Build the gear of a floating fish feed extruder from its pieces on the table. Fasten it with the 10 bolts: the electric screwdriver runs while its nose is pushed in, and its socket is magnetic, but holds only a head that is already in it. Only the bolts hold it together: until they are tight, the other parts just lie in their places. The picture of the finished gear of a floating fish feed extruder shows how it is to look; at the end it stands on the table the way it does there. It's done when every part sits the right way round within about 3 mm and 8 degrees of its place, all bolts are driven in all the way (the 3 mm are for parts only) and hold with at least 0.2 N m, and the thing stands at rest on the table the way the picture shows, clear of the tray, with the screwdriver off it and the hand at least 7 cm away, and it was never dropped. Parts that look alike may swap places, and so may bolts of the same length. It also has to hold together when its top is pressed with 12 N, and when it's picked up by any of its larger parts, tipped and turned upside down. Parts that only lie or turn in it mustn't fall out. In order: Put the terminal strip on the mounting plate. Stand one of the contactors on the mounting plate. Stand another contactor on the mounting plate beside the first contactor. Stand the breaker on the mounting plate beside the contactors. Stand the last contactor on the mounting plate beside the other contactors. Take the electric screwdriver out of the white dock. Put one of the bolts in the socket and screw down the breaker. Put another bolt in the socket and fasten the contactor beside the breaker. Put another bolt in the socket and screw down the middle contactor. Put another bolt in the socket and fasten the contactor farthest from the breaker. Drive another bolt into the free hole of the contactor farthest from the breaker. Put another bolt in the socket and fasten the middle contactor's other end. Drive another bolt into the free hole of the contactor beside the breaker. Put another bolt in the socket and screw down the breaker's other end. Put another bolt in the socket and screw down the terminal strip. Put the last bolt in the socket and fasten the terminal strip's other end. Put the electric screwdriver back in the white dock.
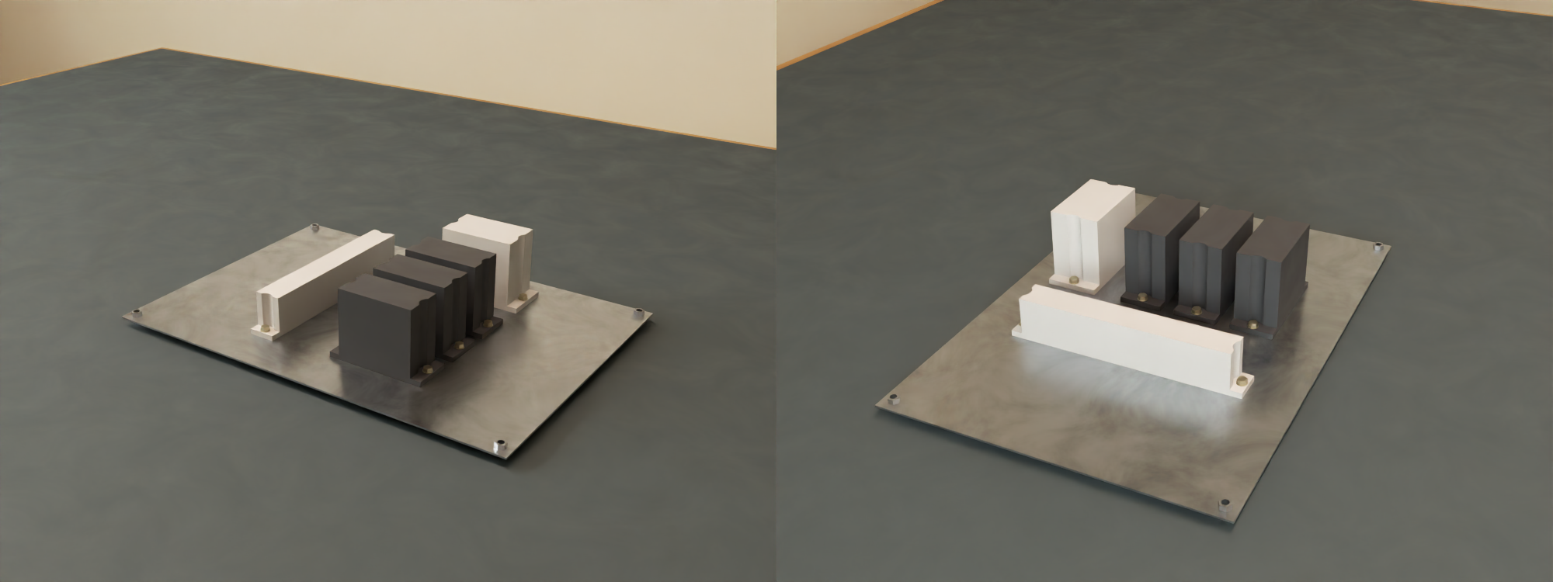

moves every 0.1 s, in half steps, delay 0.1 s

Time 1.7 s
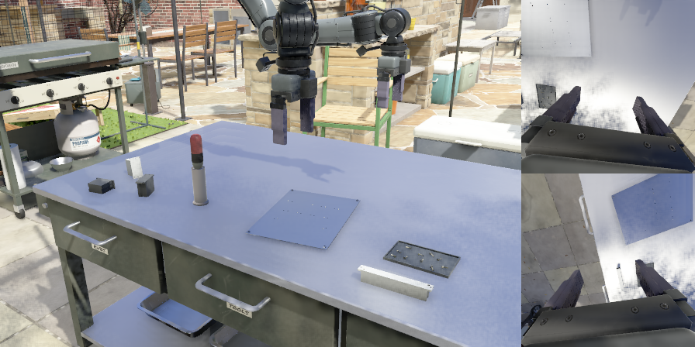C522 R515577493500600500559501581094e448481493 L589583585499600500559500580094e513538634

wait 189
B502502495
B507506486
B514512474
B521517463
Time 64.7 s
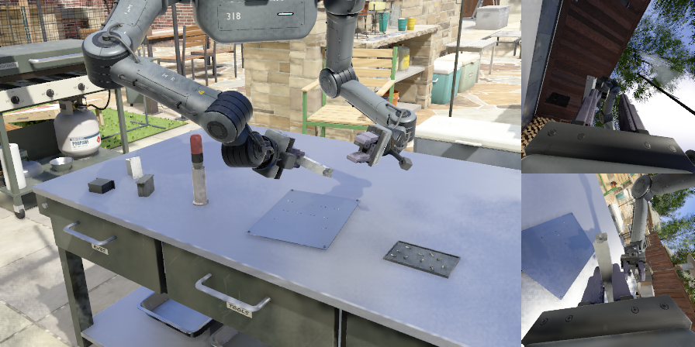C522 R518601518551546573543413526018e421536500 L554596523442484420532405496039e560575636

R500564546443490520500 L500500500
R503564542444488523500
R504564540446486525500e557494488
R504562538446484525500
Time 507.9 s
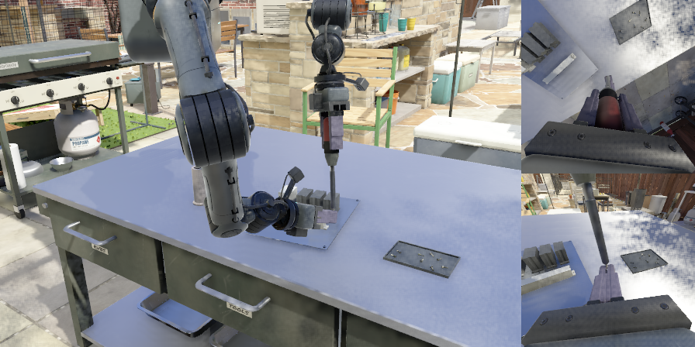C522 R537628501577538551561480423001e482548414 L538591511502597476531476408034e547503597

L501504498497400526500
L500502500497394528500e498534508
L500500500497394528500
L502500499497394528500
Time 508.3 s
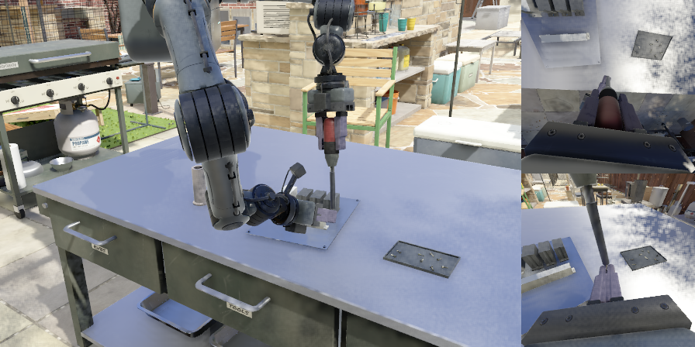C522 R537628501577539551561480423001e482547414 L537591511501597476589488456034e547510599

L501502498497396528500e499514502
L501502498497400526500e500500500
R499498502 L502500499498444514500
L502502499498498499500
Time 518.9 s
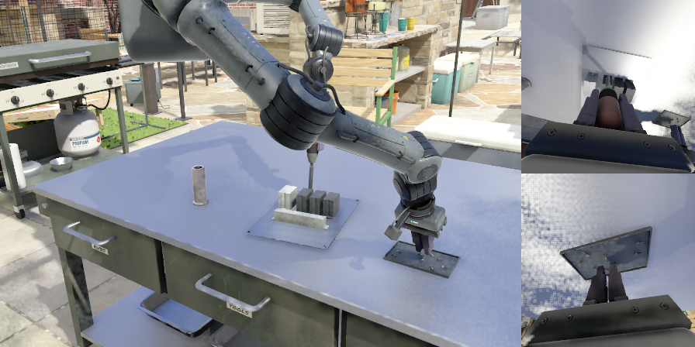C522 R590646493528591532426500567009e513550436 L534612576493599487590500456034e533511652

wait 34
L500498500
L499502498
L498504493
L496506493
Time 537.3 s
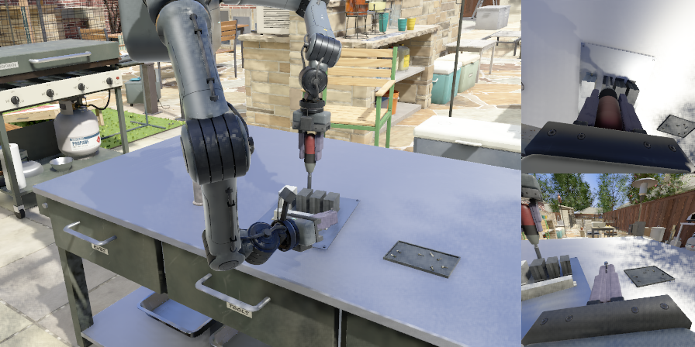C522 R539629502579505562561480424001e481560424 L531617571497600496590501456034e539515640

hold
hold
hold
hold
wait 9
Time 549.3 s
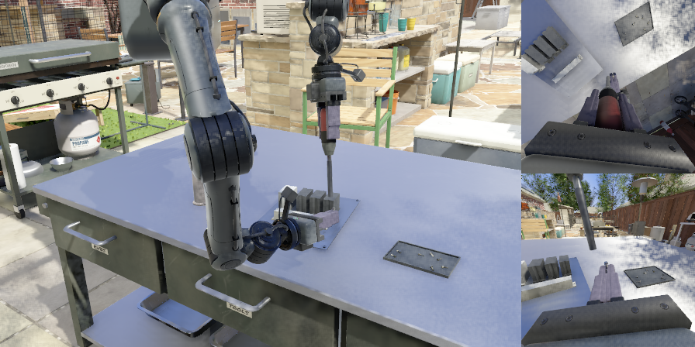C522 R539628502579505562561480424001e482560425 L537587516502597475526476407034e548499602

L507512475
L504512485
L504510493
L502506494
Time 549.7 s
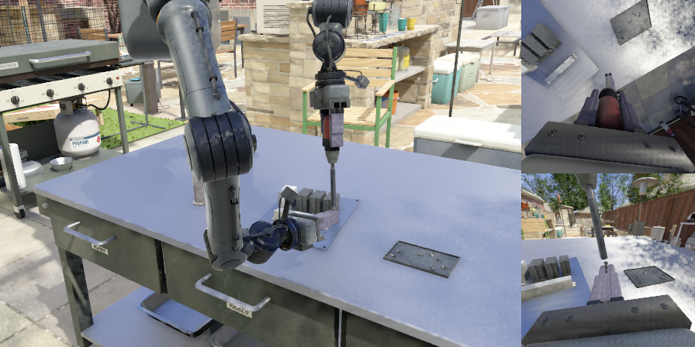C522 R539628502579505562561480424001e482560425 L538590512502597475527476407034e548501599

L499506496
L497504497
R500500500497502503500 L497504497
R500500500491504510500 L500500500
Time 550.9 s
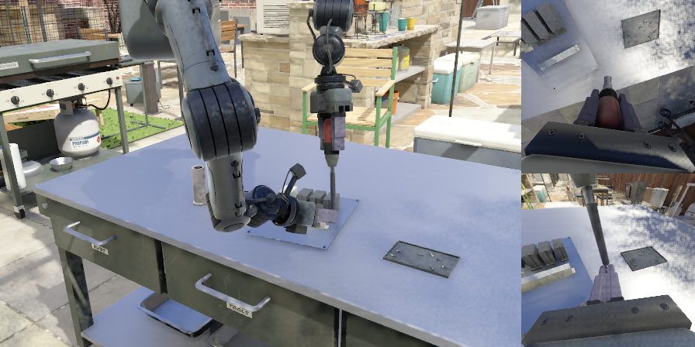C522 R538628501577538551561479424001e484547415 L538591511502597476565480426034e547507599

L501498498499396529500
L501498498497396526500
L500500500497396526500e499514504
L500498500497396528500e501502502
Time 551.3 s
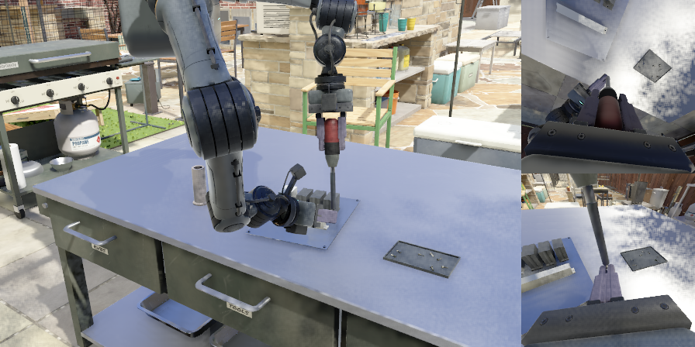C522 R538628501577538551561479424001e484547416 L537591511501597476600498497034e547512599

L502498499499422520500
L502498499499478504500
R500500500500500500500 L501500498499514496500
hold
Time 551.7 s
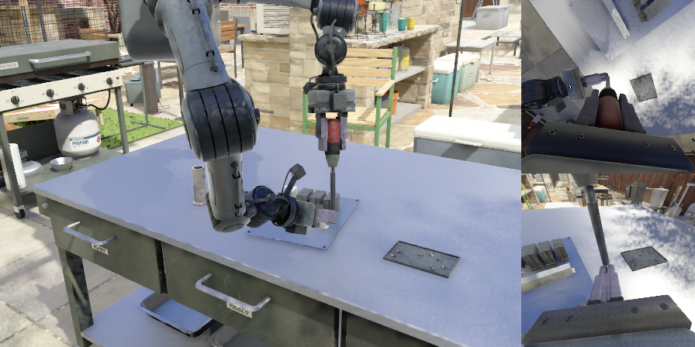C522 R538628501577538551561480424001e484548415 L538591511500597476597506524034e547513599

L502498501499504498500
hold
hold
L501498498
hold
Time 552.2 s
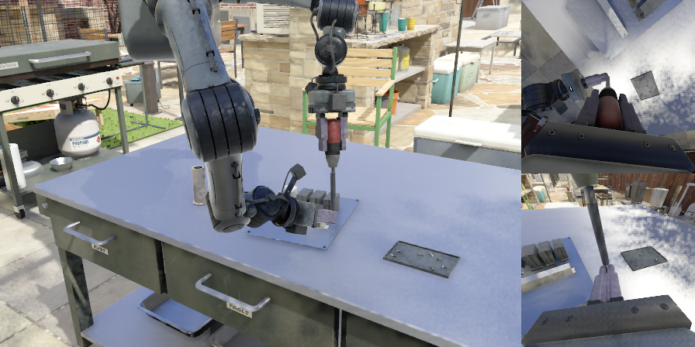C522 R538628501577538551561480424001e484548415 L538591511500597476597505522034e547513599

hold
hold
hold
hold
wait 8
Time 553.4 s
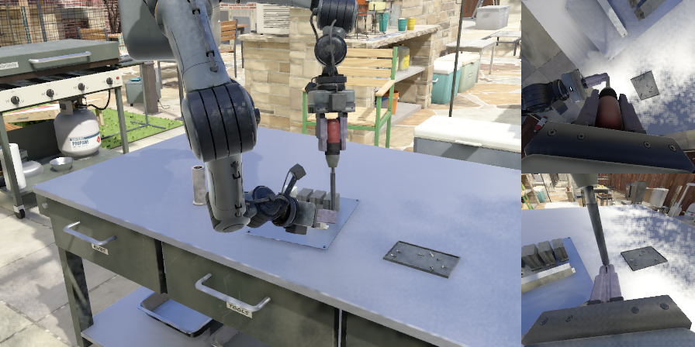C522 R538628501577538551561480424001e484548415 L538591511500597476597505522034e547513599

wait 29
R500500500500500500514
R500500500500500500509
hold
L500500500
hold
hold
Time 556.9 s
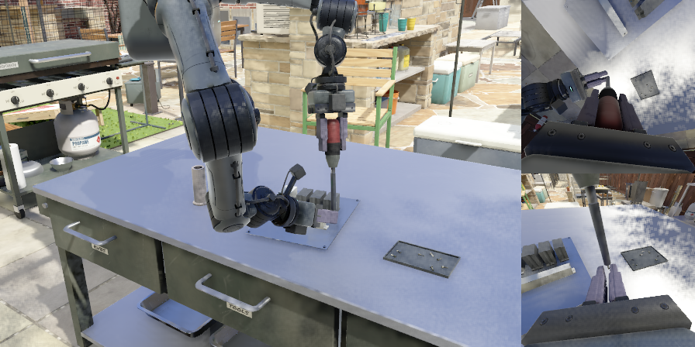C522 R538628501577538551561480424010e484548415 L538592511501597475597505522034e547513600

hold
L502498499
hold
hold
L499496502
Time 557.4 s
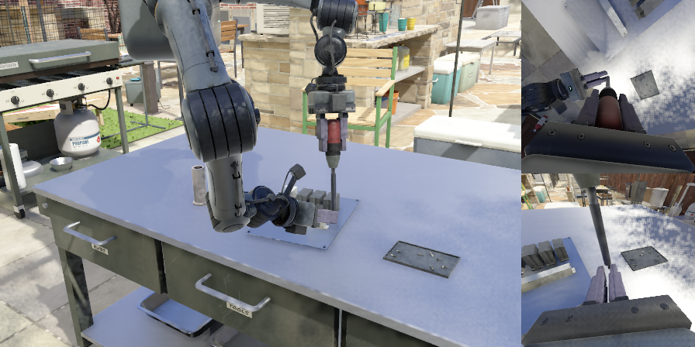C522 R538628501577538551561480424010e484548415 L538592510501597475597505522034e547513599

L499484504
R498500499 L500472508
R489494493 L502472525502504499500e505462520
R481490485501502502500 L503478542502512499500e506450533
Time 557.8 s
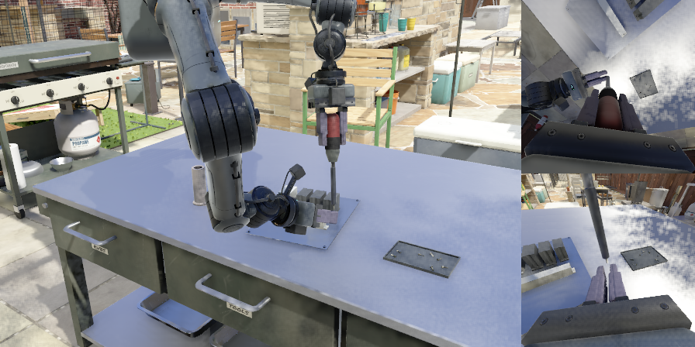C522 R537628500577538551561480423010e483547415 L538587513501597476598504521034e547509602

R488492482512512516500 L508492564505520497500
R501494488526522528500e496482491 L509508585505526497500e499484568
R514500493532528535500 L510512594505528497500
R524508496533530538500 L511512598507530496500
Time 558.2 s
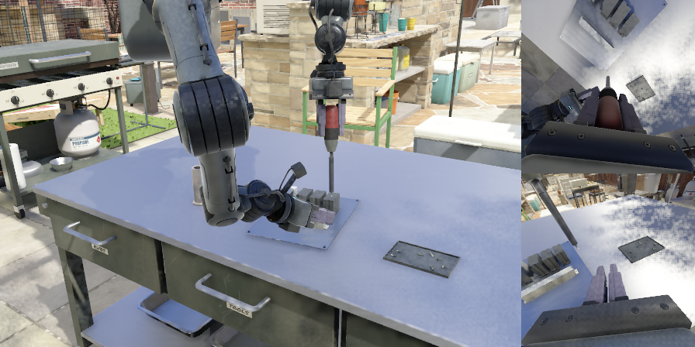C522 R536627497576544547551504414010e482544412 L540588531499598479600502502034e547503616

R525508498534532536500 L507514597507530496500
R525506498534536536500 L504516594507530498500
R527506501534536536500 L504518594507530498500e480490569
R529506499534538534500 L507516593507530498500
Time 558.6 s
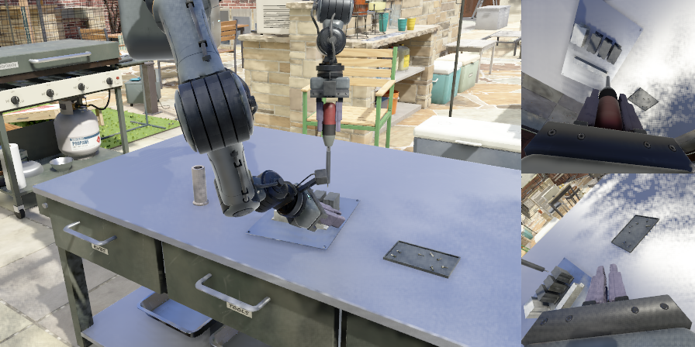C522 R542628497574554540521538410010e483543412 L541592552497599485598500479034e543502633

R530506497533540531500 L507516591506530500500
R528508497533540531500 L506520588504530499500
R528508497533540531500 L505534567502522501500
R526508496532542529500 L504548540499512502500
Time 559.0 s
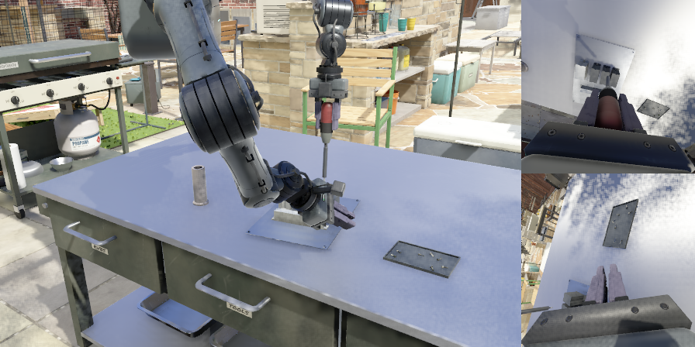C522 R549630497571563532482561422010e485543413 L542597571495599489591500459034e537503647

R526506496530544527500 L502554517498506501500
R525506498530546527500e519504507 L499554504
R527508499530546527500 L498546499498500499500
R527508499529546524500 L499532496
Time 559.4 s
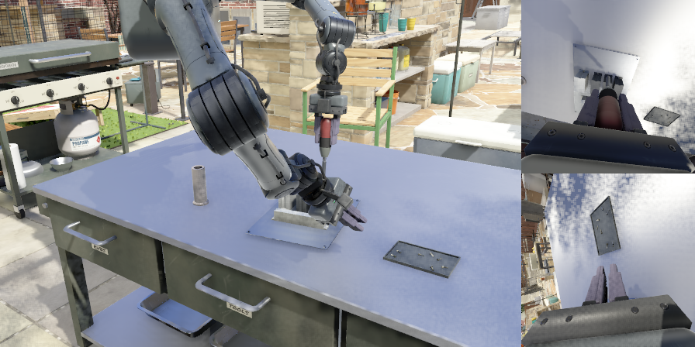C522 R555632496567570524446568451010e488544415 L542609573494599488590500456034e536510648

R527508501529548524500 L499518498
R527508501527550524500
R527504499525552521500
R525502498526552519500
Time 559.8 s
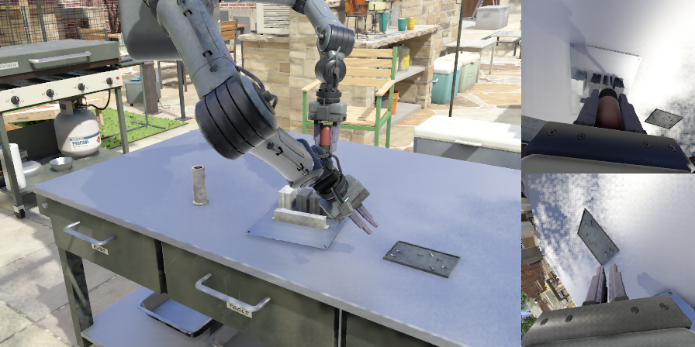C522 R561633496562577514423563491010e490548418 L542612573494599487590500456034e536512647

R524506496526552517500
R524508496525554517500
R525506498523554514500
R525506498524554512500
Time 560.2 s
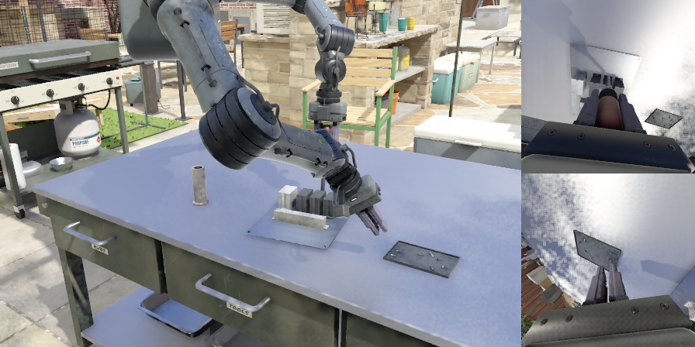C522 R566634495556583505421551535010e491554423 L542612572494599487590500456034e536512647

R526508496522556512500
R526508496520556511500
R525508500520556511500
R525506500518558509500
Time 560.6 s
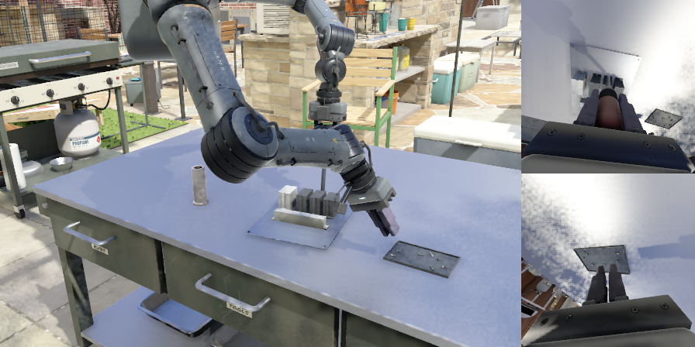C522 R572636495549587496441536572010e489564433 L542612572494599487590500456034e536512647

R525504498517558507500e497538557
R526504496515558506500
R526506496514558504500
R525506500514560502500
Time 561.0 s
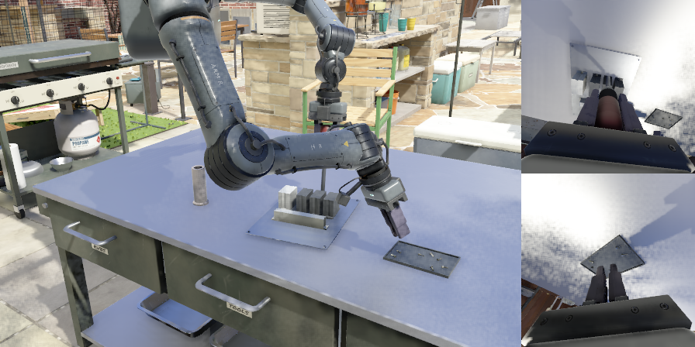C522 R578637494541590487479523595010e489572446 L542612572494599487590500456034e536512647

R525504500512560501500
R525502500510560501500
R525500500509560498500
R527500499507558498500
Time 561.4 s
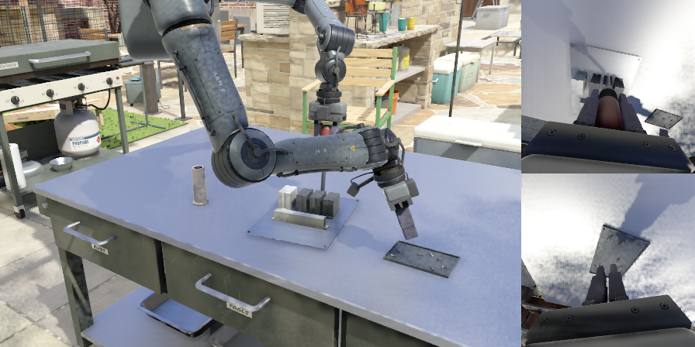C522 R583638494532592478524515596010e491576458 L542612573494599487590500456034e536512647

R527502499505558495500
R527504499506560493500
R525504498504560493500
R525504498502560492500
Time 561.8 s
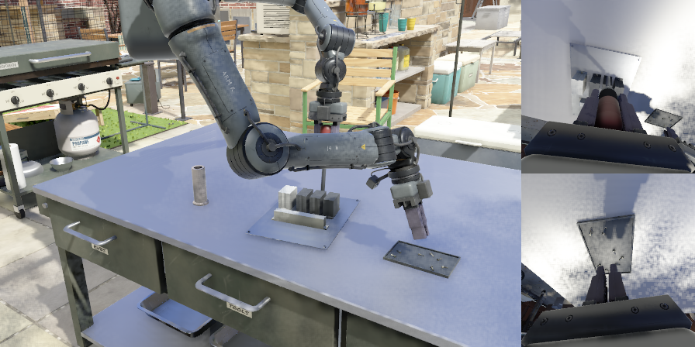C522 R589639494523592469565509575010e499575467 L542612572494599487590500456034e536512647

R525504498502560492500
R525506498501558490500
R523512500499554489500
R521518499499546489500
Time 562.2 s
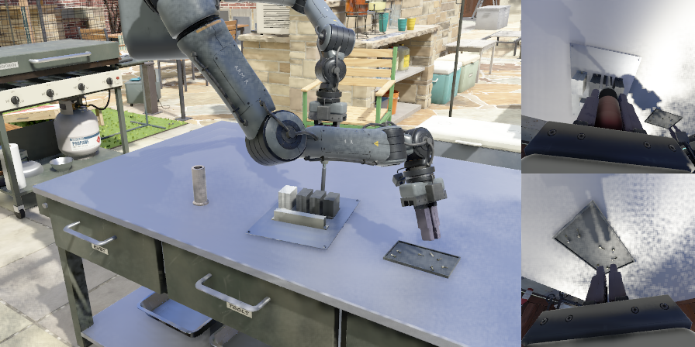C522 R594641494513591461592503539010e508571476 L542612572494599487590500456034e536512647

R513524499498530493500
R504528499499512498500
R501520498
hold
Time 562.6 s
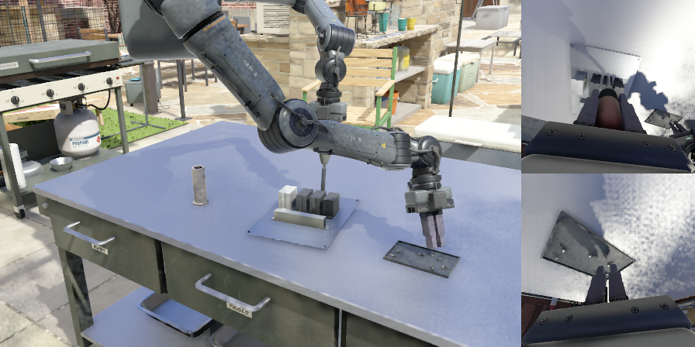C522 R596646493510591459597501525010e511568481 L542612573494599487590500456034e536512647

hold
hold
hold
hold
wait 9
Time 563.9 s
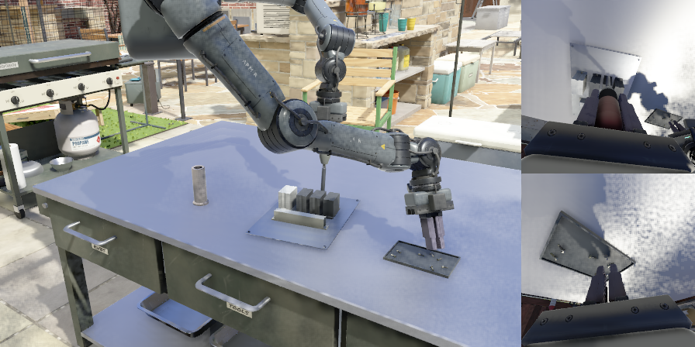C522 R596646493510591459597500526010e511569481 L542612573494599487590500456034e536512647

hold
hold
hold
hold
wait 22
